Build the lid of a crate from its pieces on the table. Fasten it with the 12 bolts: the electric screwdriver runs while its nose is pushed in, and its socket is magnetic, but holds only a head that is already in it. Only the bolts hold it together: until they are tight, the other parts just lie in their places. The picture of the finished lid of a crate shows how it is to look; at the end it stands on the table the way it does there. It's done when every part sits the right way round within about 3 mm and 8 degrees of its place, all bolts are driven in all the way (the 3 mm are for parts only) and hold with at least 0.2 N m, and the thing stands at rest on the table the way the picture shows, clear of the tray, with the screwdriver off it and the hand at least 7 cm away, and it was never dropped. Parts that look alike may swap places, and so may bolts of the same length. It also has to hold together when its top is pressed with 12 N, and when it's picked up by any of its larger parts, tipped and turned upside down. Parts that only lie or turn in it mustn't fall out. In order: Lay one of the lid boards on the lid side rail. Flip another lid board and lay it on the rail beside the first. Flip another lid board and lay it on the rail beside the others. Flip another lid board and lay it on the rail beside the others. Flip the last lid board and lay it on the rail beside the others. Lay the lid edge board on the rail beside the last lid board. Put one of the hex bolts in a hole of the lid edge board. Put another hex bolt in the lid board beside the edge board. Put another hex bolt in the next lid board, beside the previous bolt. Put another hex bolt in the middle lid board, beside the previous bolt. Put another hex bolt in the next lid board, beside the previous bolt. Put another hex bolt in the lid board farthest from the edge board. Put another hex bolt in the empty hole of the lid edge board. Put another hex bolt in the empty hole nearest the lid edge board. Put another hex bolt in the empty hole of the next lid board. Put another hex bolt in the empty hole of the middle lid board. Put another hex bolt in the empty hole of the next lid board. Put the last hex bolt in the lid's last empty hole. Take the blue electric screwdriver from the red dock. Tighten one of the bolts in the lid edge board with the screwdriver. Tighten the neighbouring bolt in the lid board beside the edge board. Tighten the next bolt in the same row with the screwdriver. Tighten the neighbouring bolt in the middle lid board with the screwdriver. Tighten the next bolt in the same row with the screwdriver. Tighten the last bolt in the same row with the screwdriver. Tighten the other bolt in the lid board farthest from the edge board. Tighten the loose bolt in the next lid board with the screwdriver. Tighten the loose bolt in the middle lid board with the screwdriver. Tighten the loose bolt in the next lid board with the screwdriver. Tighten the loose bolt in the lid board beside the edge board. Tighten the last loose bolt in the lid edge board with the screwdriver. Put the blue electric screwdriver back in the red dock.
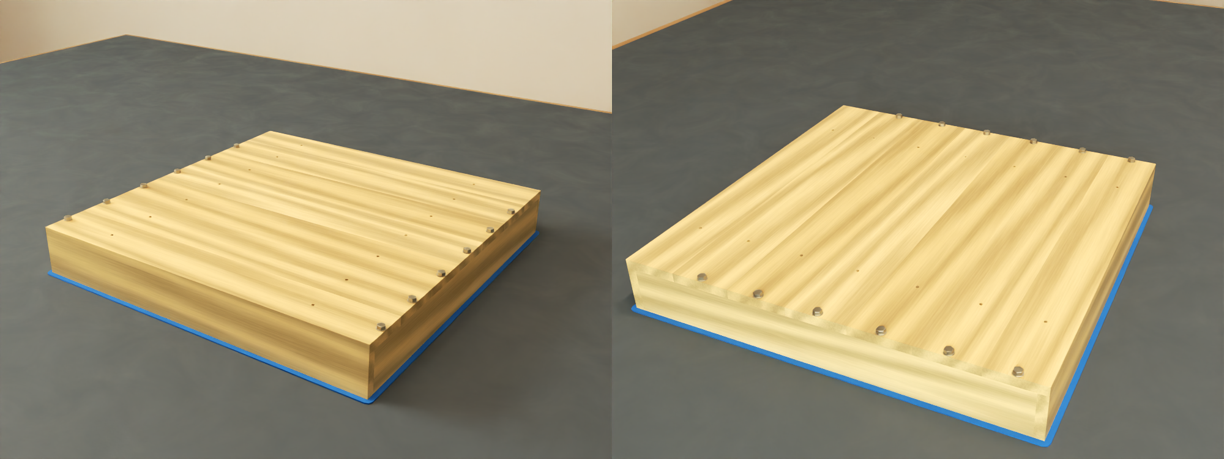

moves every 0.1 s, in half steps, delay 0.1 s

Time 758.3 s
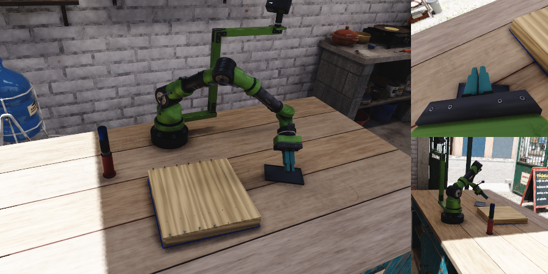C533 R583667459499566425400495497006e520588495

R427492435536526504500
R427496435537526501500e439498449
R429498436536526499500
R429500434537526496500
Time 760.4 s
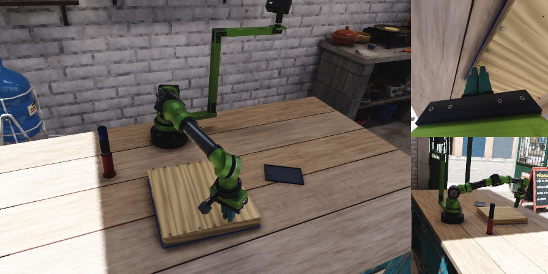C533 R526667405512598517419499559006e477605461

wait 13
R498504496
R495508491
R493512490
R494514492
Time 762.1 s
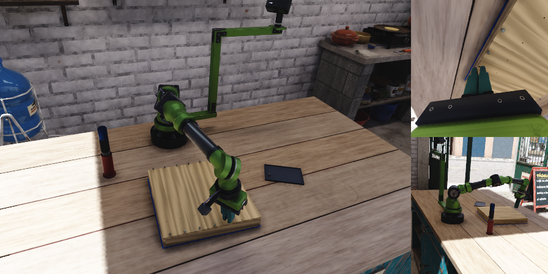C533 R525668404512598517419499559006e478606460

R495514496
R500512500
R500508500
R496504497
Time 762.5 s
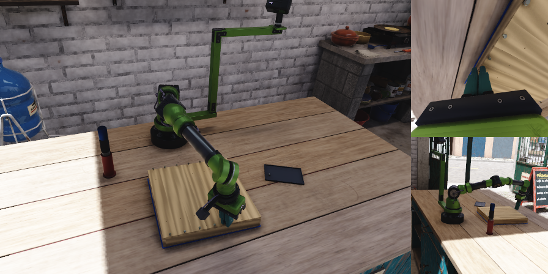C533 R524671403512598517419499559006e478608460

R498502496
R504500498
R503500501
R499502503
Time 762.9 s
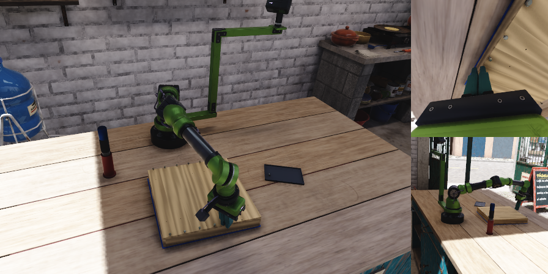C533 R524672403512598517419499559006e478608460

R498502501
R501502497
R502502499
R502500504
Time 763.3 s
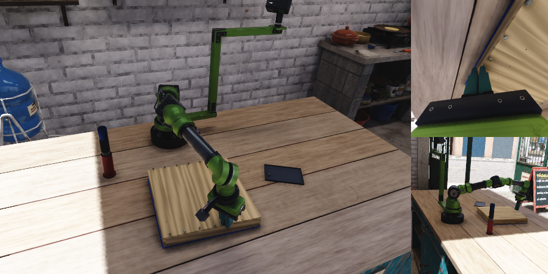C533 R524672403512598517419499559006e478608460

R501502502
R500506500
hold
hold
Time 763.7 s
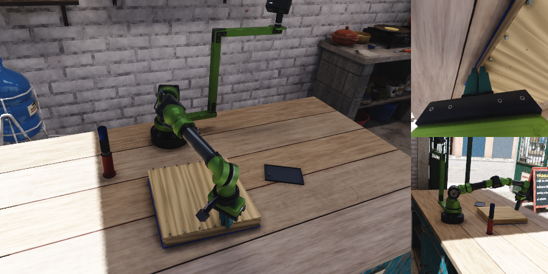C533 R524672403511598517419499559006e478608460

hold
hold
hold
R500500500500500500515
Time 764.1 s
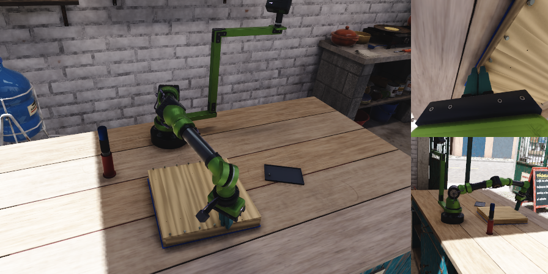C533 R524673403511598517419499559006e478608459

R500500500500500500508
hold
hold
hold
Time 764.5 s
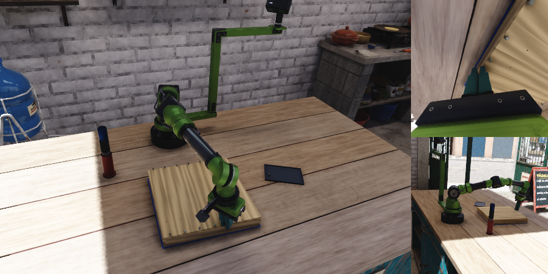C533 R524673403511598517419499559010e478608459

hold
R500500500
hold
hold
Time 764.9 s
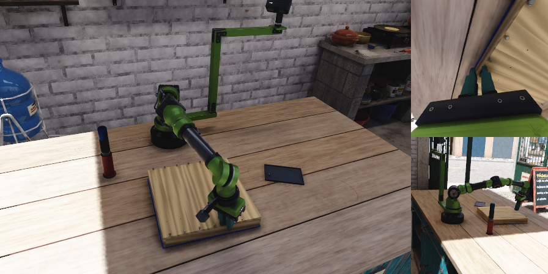C533 R524673403511598517419499559014e478608459

hold
hold
hold
hold
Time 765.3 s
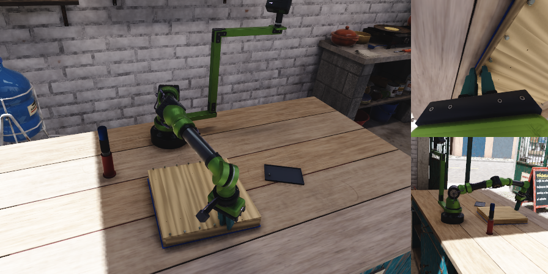C533 R524673403511598517419499559014e478608459

hold
hold
hold
hold
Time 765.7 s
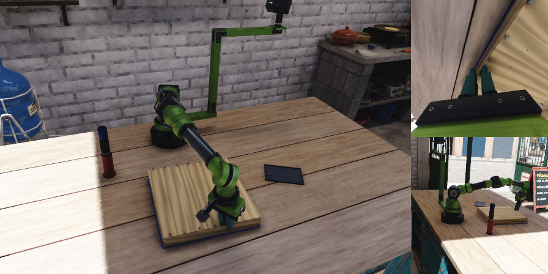C533 R524673403511598517419499559014e478608459

hold
hold
hold
hold
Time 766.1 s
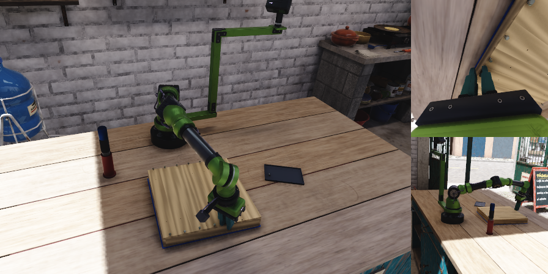C533 R524673403511598517419499559014e478608459

hold
hold
hold
hold
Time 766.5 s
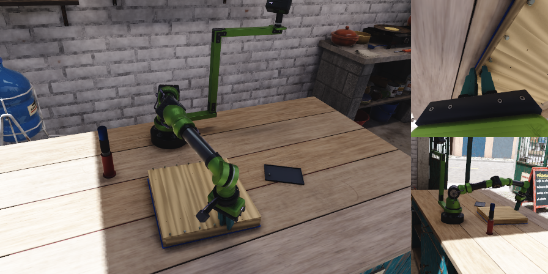C533 R524673403511598517419499559014e478608459

hold
hold
hold
hold
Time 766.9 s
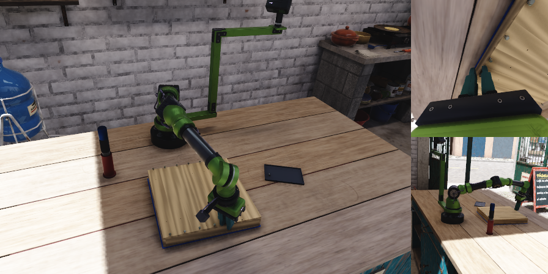C533 R524673403511598517419499559014e478608459

hold
hold
hold
hold
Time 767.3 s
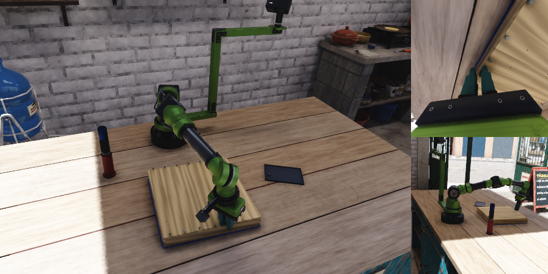C533 R524673403511598517419499559014e478608459

hold
hold
hold
hold
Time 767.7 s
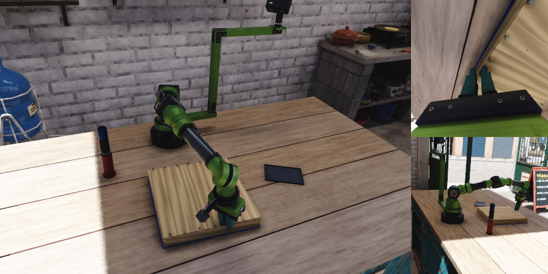C533 R524673403511598517419499559014e478608459

hold
hold
hold
hold
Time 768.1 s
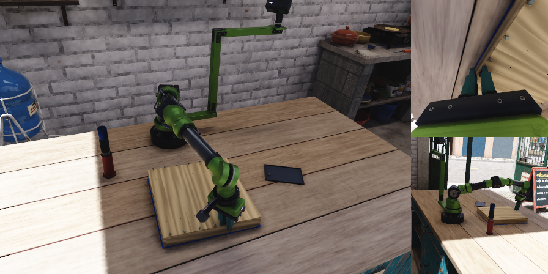C533 R524673403511598517419499559014e478608459

hold
hold
hold
hold
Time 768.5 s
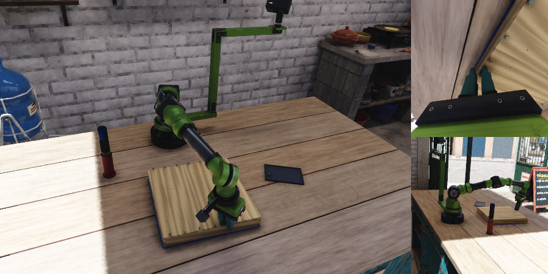C533 R524673403511598517419499559014e478608459

hold
hold
hold
hold
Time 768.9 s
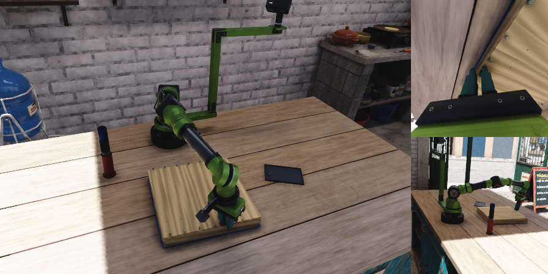C533 R524673403511598517419499559014e478608459

hold
hold
hold
hold
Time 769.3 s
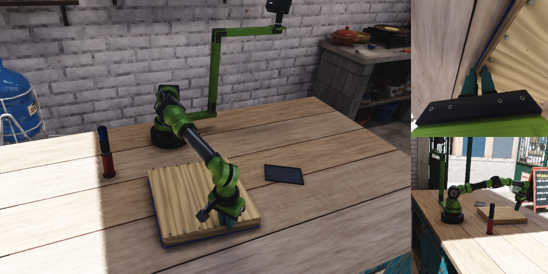C533 R524673403511598517419499559014e478608459

hold
hold
hold
hold
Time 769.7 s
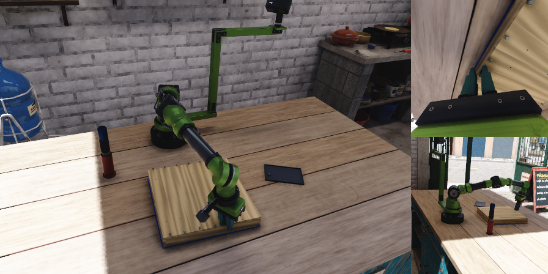C533 R524673403511598517419499559014e478608459

hold
hold
hold
hold
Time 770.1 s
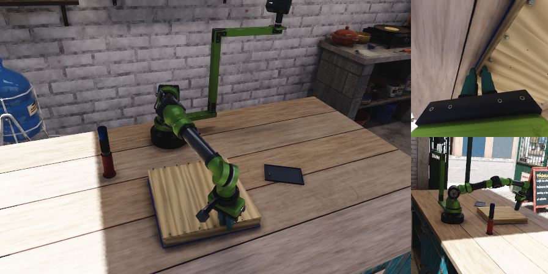C533 R524673403511598517419499559014e478608459

hold
hold
hold
hold
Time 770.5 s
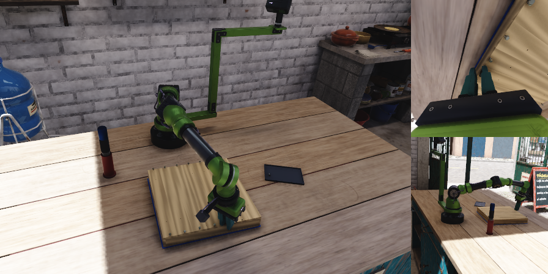C533 R524673403511598517419499559014e478608459

hold
hold
R501496502e493502499
R505490504500502500503
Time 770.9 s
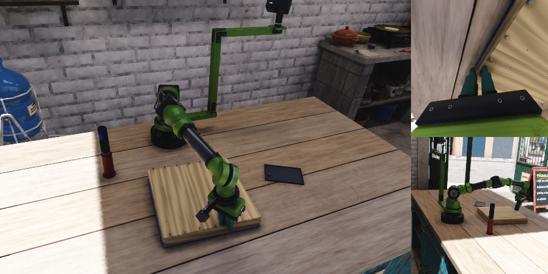C533 R525672403511598517419499559014e477609459

R517482516501508502500
R533474532500514504496
R549476549500522509500
R561480563499530512492
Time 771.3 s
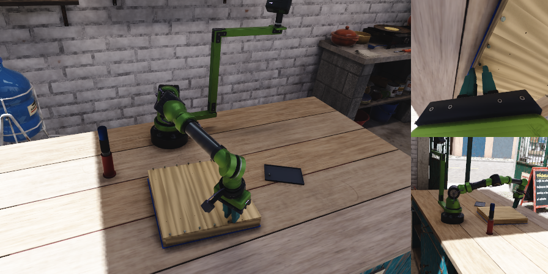C533 R529668408510598516424497565015e477605460

R570486572499534512500
R573492572498536510500
R575496573497536511500e532480517
R573498574497536511500
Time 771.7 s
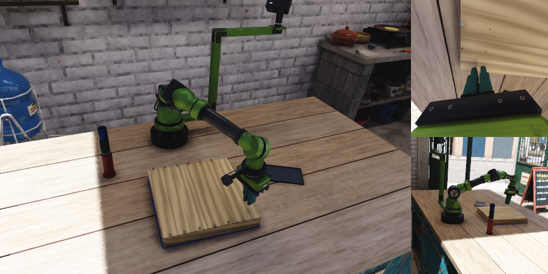C533 R545666423505599513443493582008e482597465

R573500574496536509500
R573500574497538506500
R574500571497538506500
R574502571494536506500
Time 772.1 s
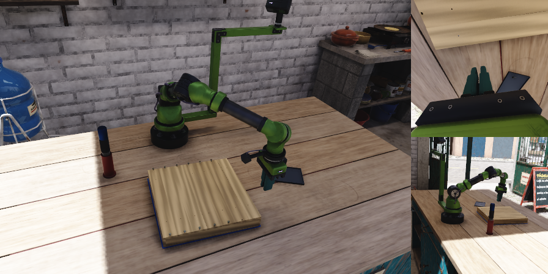C533 R561666439502600508469493595008e491593469

R574506571493536504500e553502524
R572512571495536503500
R567524566495534503500
R562532562494532501500
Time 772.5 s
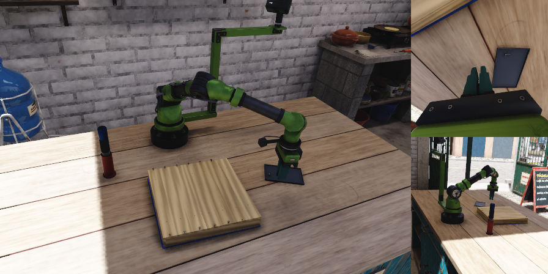C533 R577668455500600503495497600008e503593474

R551536550496524500500
R537536535497516499500
R518530517497510499500
R507520505
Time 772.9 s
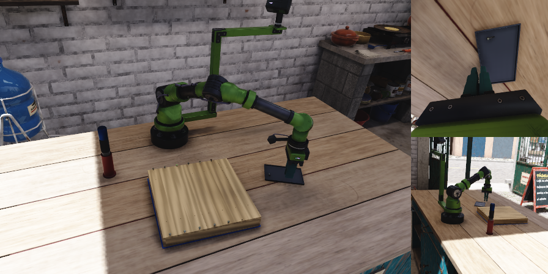C533 R587676464499600500511500599008e513597479

R503510501
hold
hold
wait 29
R496502500
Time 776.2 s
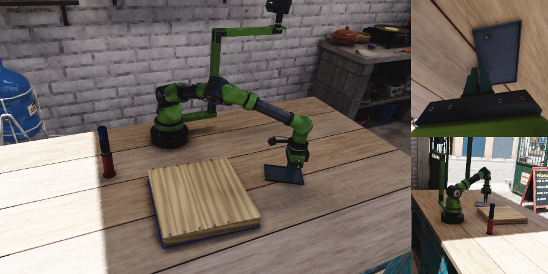C533 R587677465500600500512501599008e514598479

R488506502
R480512504500502500500
R475516504
R477518503e481500485
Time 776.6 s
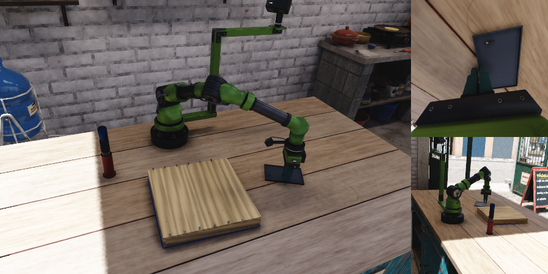C533 R584679465500600499513501599008e512597478

R488518502
R496516500
R498512501
hold
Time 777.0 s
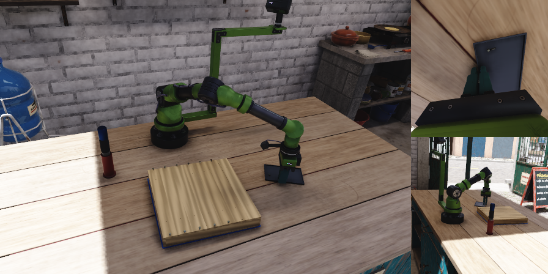C533 R581683465500600499513501599008e509598476

R500502500
hold
hold
hold
R500500500500500500492
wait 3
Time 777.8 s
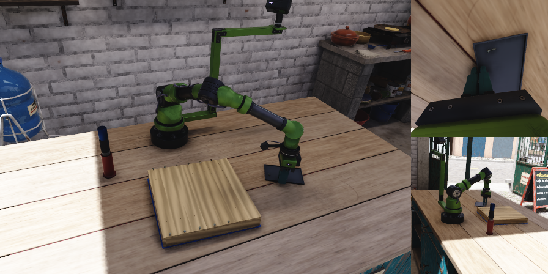C533 R581683465500600499513501599008e510598476

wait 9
R501502502500502500500
R504502503500504500500
R505502504500510500500
R507502510500514500500
